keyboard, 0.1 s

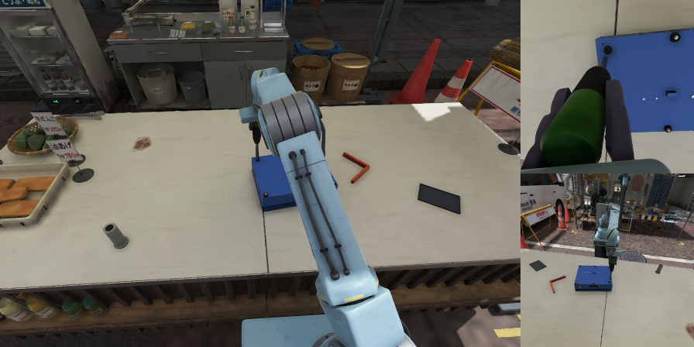R 1 523 748, -10 94 32, 95 -1 32, 30. Base. Camera 792, 0 72 70, 100 0 0

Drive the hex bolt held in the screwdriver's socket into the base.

> f3 x30
